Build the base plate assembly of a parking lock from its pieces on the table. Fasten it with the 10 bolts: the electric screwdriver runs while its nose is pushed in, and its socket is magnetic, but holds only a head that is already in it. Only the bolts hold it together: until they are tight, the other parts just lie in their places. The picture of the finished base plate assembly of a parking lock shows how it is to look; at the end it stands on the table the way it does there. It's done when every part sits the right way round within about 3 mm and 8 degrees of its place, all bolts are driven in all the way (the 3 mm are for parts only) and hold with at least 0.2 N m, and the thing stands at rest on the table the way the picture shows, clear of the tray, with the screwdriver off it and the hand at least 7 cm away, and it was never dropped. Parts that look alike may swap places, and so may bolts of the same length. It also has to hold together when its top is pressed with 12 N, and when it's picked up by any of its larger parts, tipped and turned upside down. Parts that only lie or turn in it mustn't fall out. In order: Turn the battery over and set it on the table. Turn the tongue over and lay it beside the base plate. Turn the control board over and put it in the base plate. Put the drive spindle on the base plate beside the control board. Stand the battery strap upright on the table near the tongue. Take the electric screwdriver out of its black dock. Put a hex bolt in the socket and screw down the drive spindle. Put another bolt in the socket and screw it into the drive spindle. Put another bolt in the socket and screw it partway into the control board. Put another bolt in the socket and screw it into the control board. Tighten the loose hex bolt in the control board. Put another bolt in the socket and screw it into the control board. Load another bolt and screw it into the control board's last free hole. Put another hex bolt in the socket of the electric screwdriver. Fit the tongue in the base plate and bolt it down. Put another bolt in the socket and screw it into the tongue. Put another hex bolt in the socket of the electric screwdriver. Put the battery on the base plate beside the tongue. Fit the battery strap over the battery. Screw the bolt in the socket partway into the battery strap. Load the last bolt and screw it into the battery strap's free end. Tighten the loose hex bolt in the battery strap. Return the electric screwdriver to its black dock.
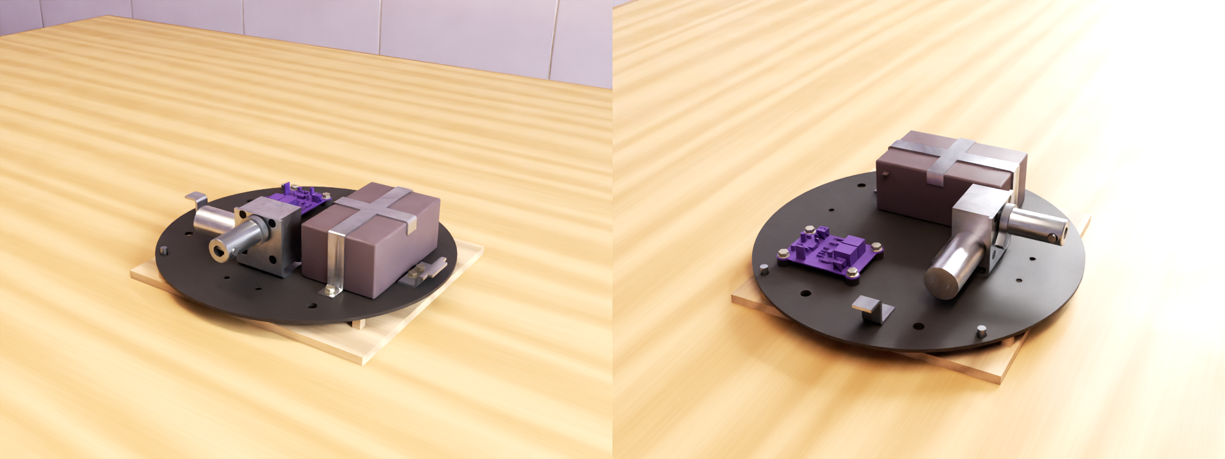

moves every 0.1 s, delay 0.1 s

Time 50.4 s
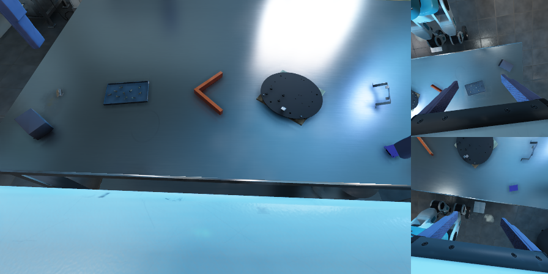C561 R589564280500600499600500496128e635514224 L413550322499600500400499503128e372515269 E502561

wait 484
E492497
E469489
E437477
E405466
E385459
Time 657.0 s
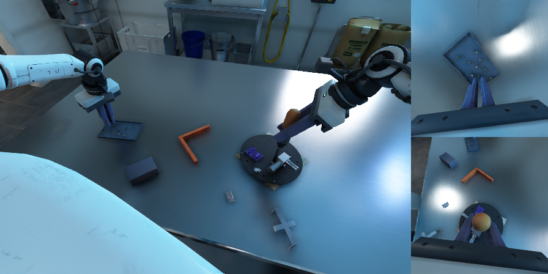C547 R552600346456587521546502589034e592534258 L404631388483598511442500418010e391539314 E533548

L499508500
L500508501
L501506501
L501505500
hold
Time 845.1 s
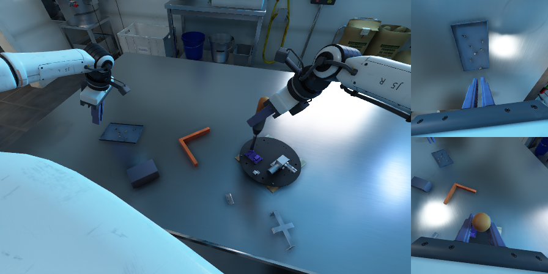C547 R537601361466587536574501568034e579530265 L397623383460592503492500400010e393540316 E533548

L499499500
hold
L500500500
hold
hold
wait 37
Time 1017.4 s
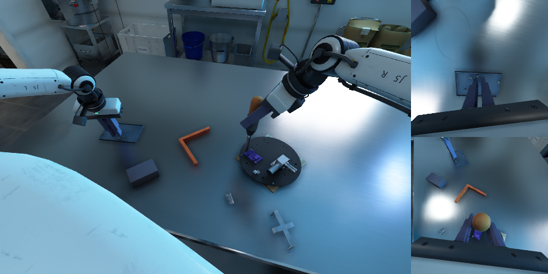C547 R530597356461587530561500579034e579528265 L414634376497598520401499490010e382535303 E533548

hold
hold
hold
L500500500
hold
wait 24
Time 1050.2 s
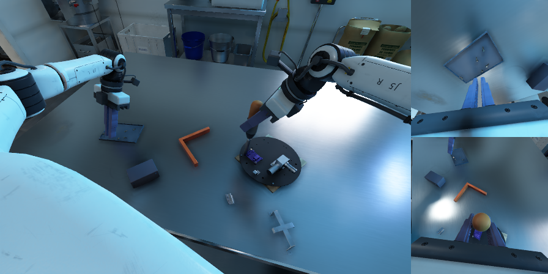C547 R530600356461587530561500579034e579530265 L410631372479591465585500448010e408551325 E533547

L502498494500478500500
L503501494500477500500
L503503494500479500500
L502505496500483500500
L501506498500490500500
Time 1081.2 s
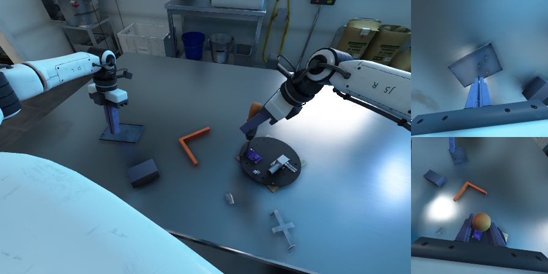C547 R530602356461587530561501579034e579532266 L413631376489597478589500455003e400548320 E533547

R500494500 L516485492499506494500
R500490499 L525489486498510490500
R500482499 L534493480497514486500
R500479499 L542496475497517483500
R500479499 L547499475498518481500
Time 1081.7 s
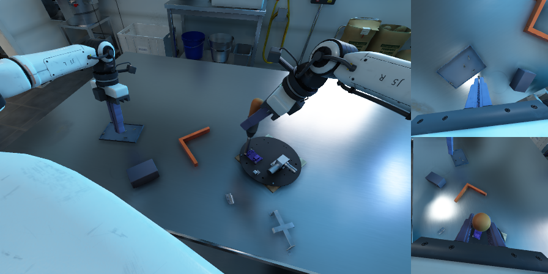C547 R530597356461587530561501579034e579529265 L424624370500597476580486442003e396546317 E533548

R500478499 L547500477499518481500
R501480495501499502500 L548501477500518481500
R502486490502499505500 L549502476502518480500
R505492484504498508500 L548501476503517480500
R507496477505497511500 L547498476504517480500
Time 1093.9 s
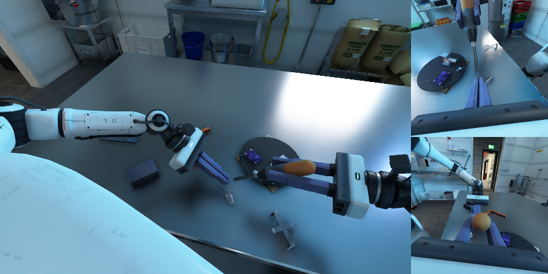C547 R538597315413527541544507590034e615566216 L517628323573561470462500408003e401563316 E533548

R497505499
R496506500
R495505501
R496504502
R497504502 L500500500500500500509
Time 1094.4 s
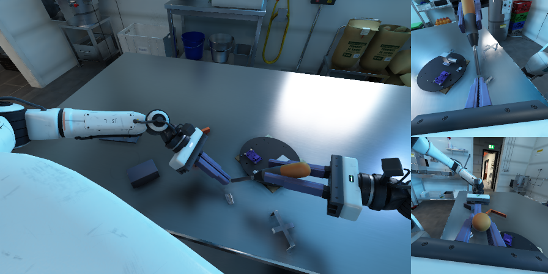C547 R536599315413527541544507590034e614567217 L516628323573561470462500408003e401563316 E533547

R497505501 L501499499500500500509
R496506501
L502497499
R498503501
R498503501
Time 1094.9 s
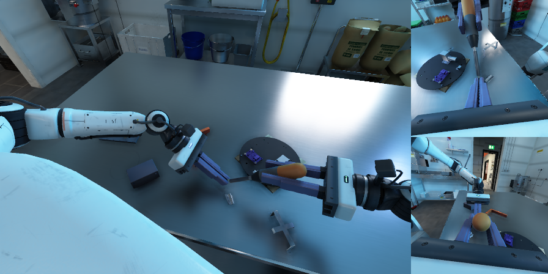C547 R535601316412526541544507590034e613568217 L516629323572562470462500407003e401562316 E533547

hold
R498503500
R498500499
R500498498
R502495498
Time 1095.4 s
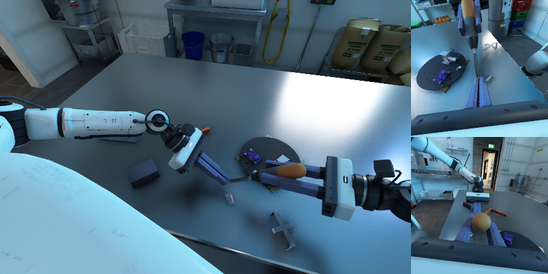C547 R535602316413527541544507589034e614568217 L516628323572562470462500408003e401562316 E533548

R504491497
R504489498
R503491498
R502494499
L500499500
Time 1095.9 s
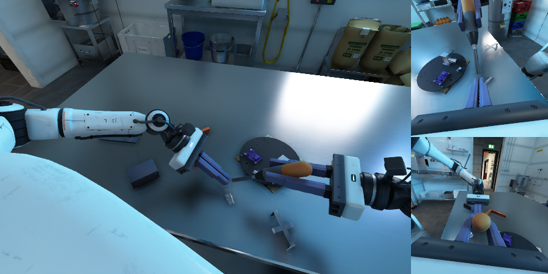C547 R537598315413527541544507590034e615566216 L516628323573561470462500408003e401562316 E533547

R500498500 L500500500
hold
hold
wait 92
R500500500
R499501501
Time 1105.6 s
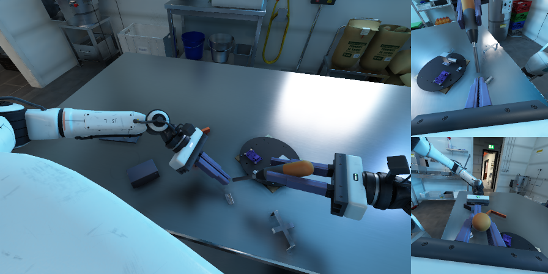C547 R537597315413527541544507590034e615566216 L516628323573561470462500408003e401562316 E533548

R497501502
R495502502
R494503502 L500499500
R495504502
R495505502
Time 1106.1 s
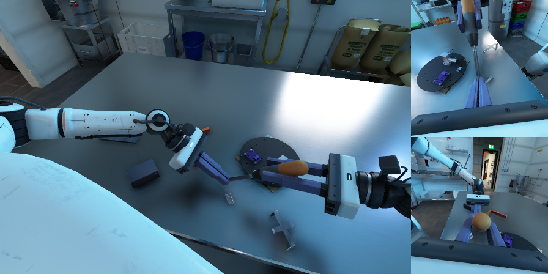C547 R535599316413527541544507590034e614567217 L517628323573561470462500408003e401562316 E533548

R494505501
R494505501
R495504501
R496504501
hold
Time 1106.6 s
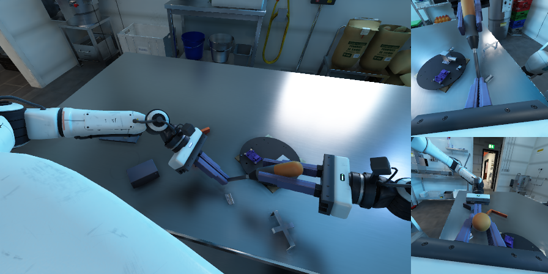C547 R533601317413527541544507590034e613568218 L516628324572563470462500408003e400562316 E533547

R497502500
L504497498500500498509
R498501499 L503496498
R500499498 L504496498
R502498498 L504496498
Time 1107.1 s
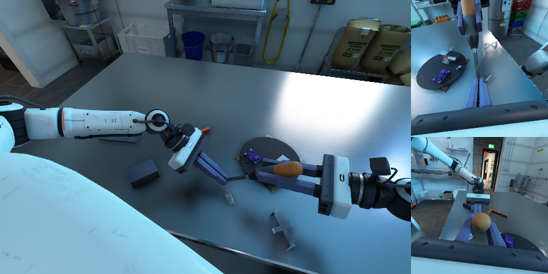C547 R533600317413527541544507589034e613568218 L516628324572563470462500408003e400562316 E533548

R502498498
R502498499
hold
hold
hold
hold
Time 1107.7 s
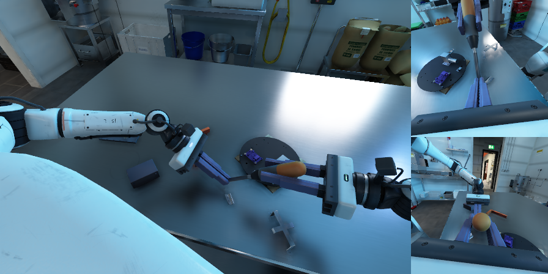C547 R534600316413526541544507590034e614568218 L516628323573561470462500408003e400562316 E533547

hold
R500499500500500500500
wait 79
L500500500500500500514
L500500500500500500507
hold
hold
hold
hold
hold
R501498499
R504495498 L499500501
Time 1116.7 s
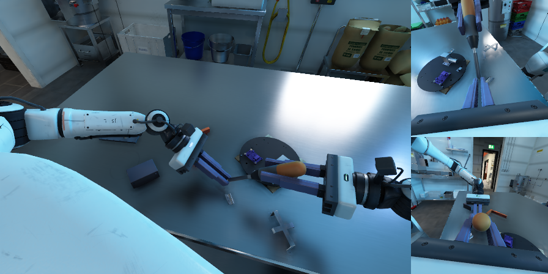C547 R534600316413527541544507589034e614567217 L516628323573561470462500408009e400562316 E533547

R507491498 L496497502
R509487499499500498500 L491493504
R508483507498500494500 L487490506498499501500
R506482518496500489500 L485488507496497503500
R504484530493500483500 L484488510493492505500
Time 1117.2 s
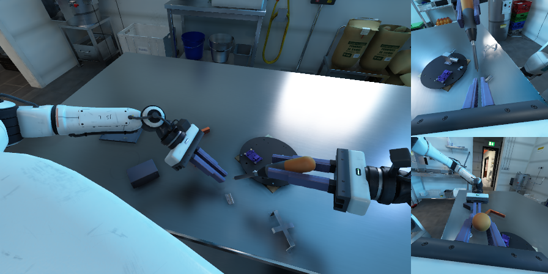C547 R538594317414531540544506589034e616562218 L513625325573561470462499407009e398560315 E533547

R504488539491500478500 L483491511489487508500
R504488544490500475500 L481496513486483510500
R507486544490501474500 L479500514484480511500
R508489541491501476500 L478501515482478512500
R506497536492501479500 L478501516482477512500
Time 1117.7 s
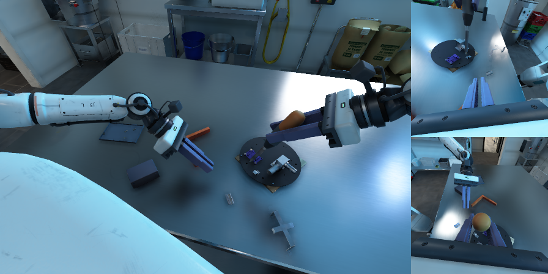C547 R541587337435570530545503589034e606535245 L503621332570567475491474404009e393552313 E533548

R504507528495501484500 L478501515483477512500
R502515518497500490500 L478499514484477511500
R502521509499500495500 L479498514484476510500
R500522504 L479499515484476510500
R500518501 L479500516484475510500
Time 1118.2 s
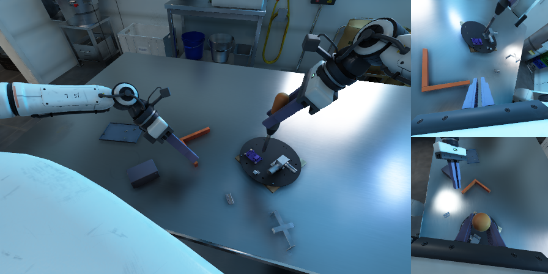C547 R543592351456587523546500589034e586529261 L490622341565574482539447425009e389546310 E533547

R501511499 L479501516485475510500
R501505499 L478501515485475509500
L478500514486474508500
L478499515486473508500
L479499515486473508500
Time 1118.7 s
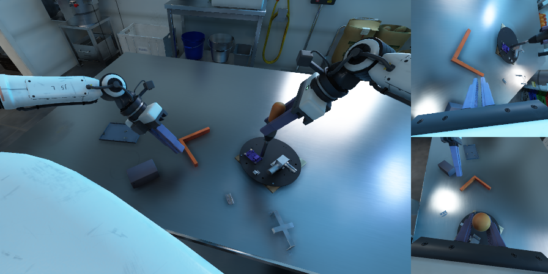C547 R543598351456587523546500589034e586532262 L478622350559580490576441471009e386542308 E533547

L479499515487473507500
L479500515488473507500
L479500514488473506500
L479499514488472506500
L478499514489471505500
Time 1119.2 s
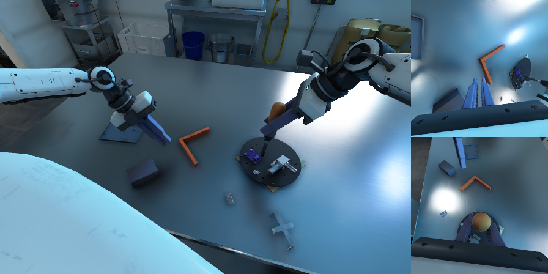C547 R543598351456587523546500589034e586532262 L465622358551586497583452529009e384539306 E533547

L478499515489471505500
L478500516489471504500
L478500516490471504500
R501499500 L477500515491471504500
L477499515492471503500
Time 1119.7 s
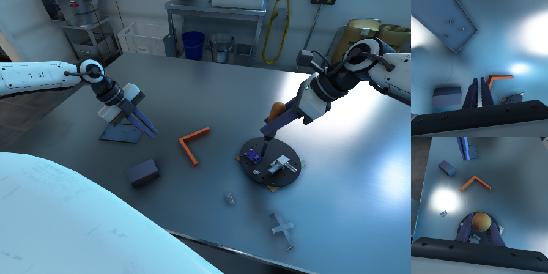C547 R543598351456587523546500589034e586532262 L452622366543590505555469578009e383536304 E533548

L478499515492471502500
L478500515492470502500
L478501515492470502500
L477500515493470502500
L477500515494470501500
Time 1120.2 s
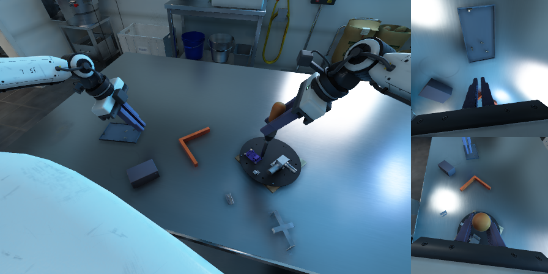C547 R543598351456587523546500589034e586532262 L439622374534593513504485599009e382535303 E533548

L477501515495470500500
L477501515495469500500
L477501515495469499500
L479503514496472499500
L482507513497476499500
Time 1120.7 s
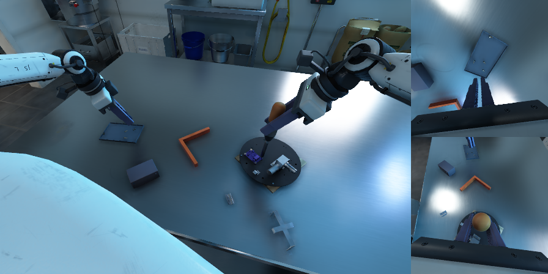C547 R543598351456587523546500589034e586532262 L426623382525595520447496585009e382535303 E533547

L487513509498482499500
L491518505499489500500
L495518502500494500500
L498514501
L500508500
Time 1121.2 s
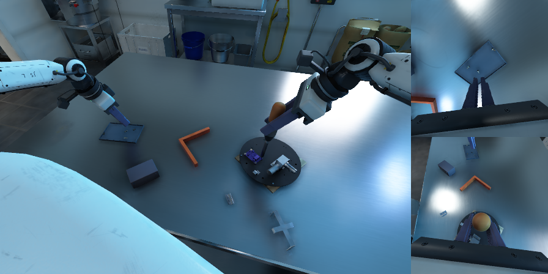C547 R543598351456587523546500589034e586532262 L420630386520595523424500565009e383538305 E533547

hold
hold
hold
hold
hold
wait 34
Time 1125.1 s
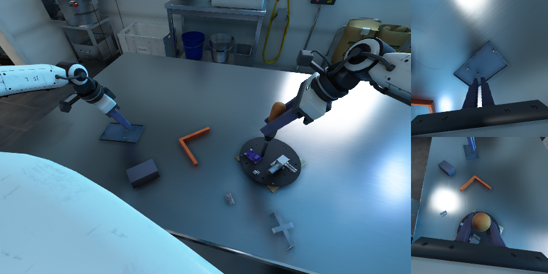C547 R543598351456587523546500589034e586532262 L420632386520595523424500565009e384539306 E533548

hold
hold
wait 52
R501500499
R501502499
R501504500
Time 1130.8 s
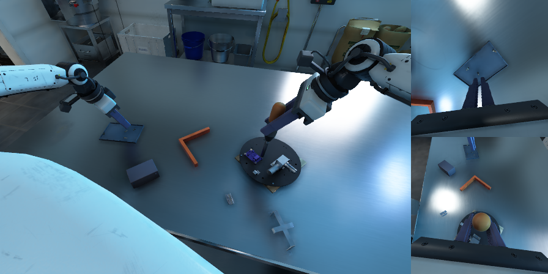C547 R543598351456587523546500589034e586532262 L420632386520595523424500565009e384539306 E533548

R500504500
R500503500
R500504500
hold
hold
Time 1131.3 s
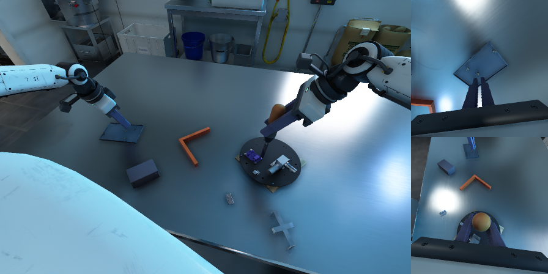C547 R543599351456587523546500589034e586533262 L420632387520595523424500565009e384539306 E533547

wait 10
R500502500
R500500499
R500500499
hold
hold
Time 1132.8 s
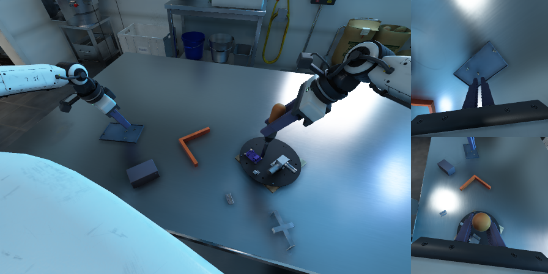C547 R543599351456587524546499589034e586533262 L420632386520595523424500565009e384539306 E533548

hold
hold
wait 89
R499500500
hold
R498500500
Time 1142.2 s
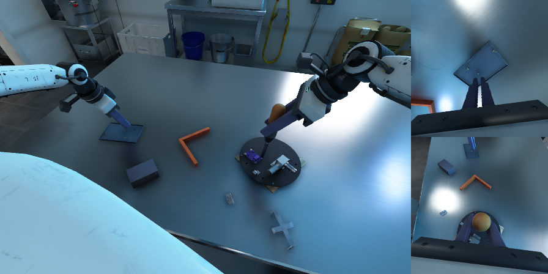C547 R543599351457587523546499589034e586532262 L420632386520595523424500565009e384539306 E533547

hold
R498498500
R499499500
R500500500
R500501500
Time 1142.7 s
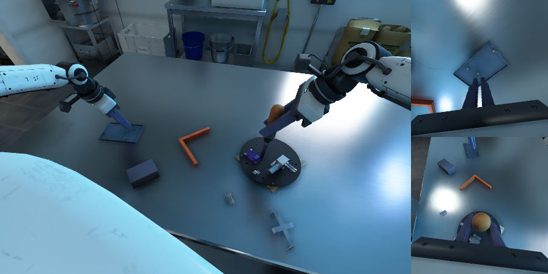C547 R543600351457587523546499589034e586533262 L420632386520595523424500565009e384539306 E533547

hold
R500499499500500501500
hold
R500499500
hold
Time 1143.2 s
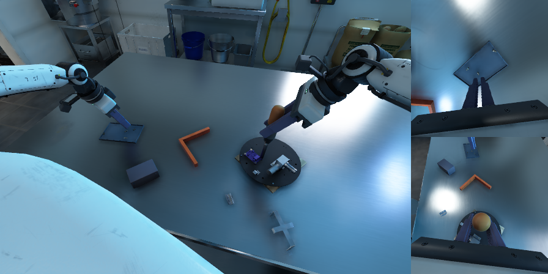C547 R543600350456587523546499589034e586533261 L420632386520595523424500565009e384539306 E533548

hold
hold
hold
hold
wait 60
R499500499 L500501500501499499500
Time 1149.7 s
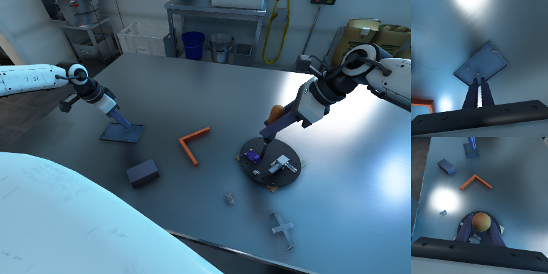C547 R543600351456587523546500589034e586533262 L420632386520595523424500565009e384539306 E533547

R499501499 L500504500504498497500
R499503499 L501508499506497496500
R499505500 L500511500506497496500
R499507500 L500511500504497497500
L500508500
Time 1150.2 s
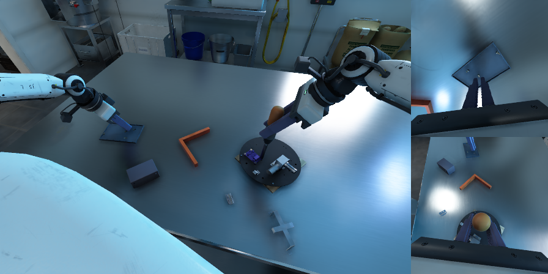C547 R543601351457587523546499589034e586533262 L420636387524592532421499562009e382537304 E533547

R498506499
L500501500
hold
L500500500500500500497
R499505500
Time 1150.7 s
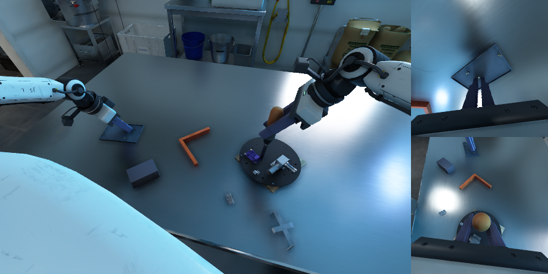C547 R543601351457587524546499589034e586533262 L420637387524591533421499561009e382537304 E533547

hold
L500501500500500500509
hold
L500500500500500500497
R499504499
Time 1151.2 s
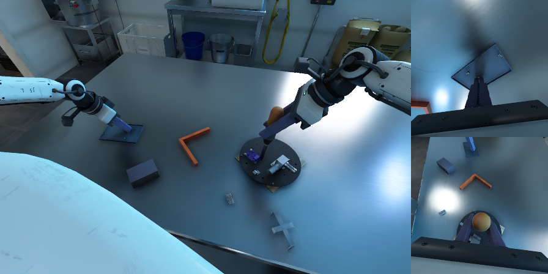C547 R543602351457587523546499589034e586534262 L420637386524591533421499561008e382537304 E533547

L500500501500500500497
R499505499
R500499500
hold
R500502500500500500500
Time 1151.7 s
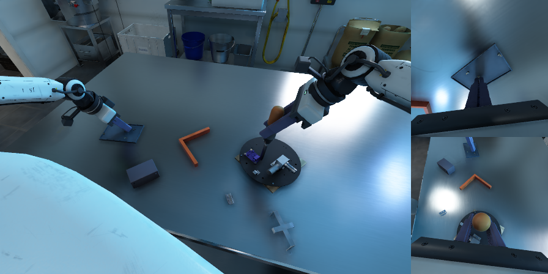C547 R543601351456587523546499589034e586533262 L420637387524591533421499561002e382537304 E533547

hold
L500501500500500500496
hold
hold
L500500499500500500509
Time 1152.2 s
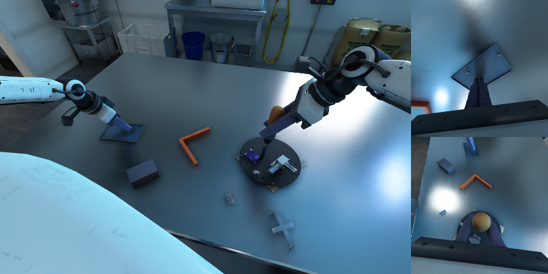C547 R543601351457587523546499589034e586533262 L420637387524591533421499561002e382537304 E533547

hold
R500503500
R500504501
R500505501
R500506500 L500501501500500500509
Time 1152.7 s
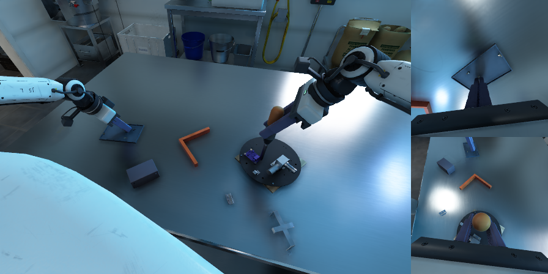C547 R543601351457587523546499589034e586534262 L420637386524591533421499561003e382536304 E533547

R500507500 L500501501500500500509
L500500500500500500509
L501496500
L501491500
L501488501499500501500
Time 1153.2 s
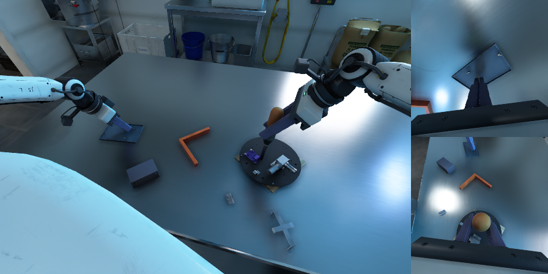C547 R543602351457587523546499589034e586534262 L421635386524591533421499561003e382535303 E533548

L501488501
L501493501
hold
hold
hold
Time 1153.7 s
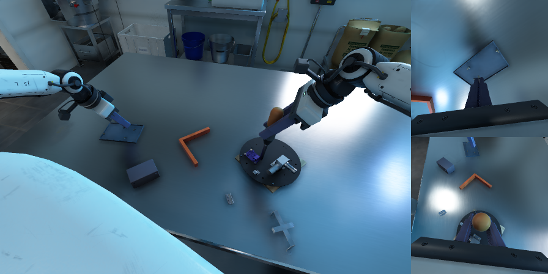C547 R543602351457587523546499589034e586534262 L421632387523592532421499561003e382534303 E533547

hold
hold
hold
hold
hold
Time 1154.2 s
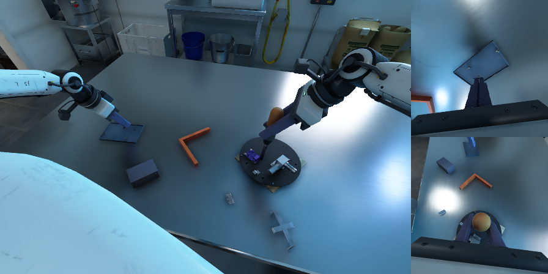C547 R543602351457587523546499589034e586534262 L421632387523592532421499561003e382534303 E533548

hold
hold
hold
hold
hold
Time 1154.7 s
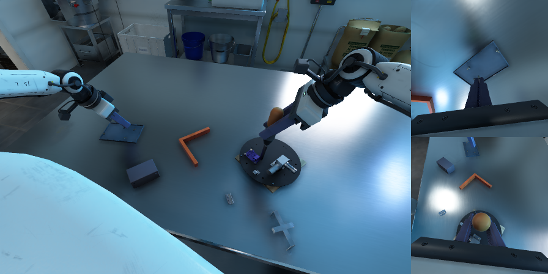C547 R543602351457587523546499589034e586534262 L421632387523592532421499561003e382534303 E533547

hold
hold
hold
hold
hold
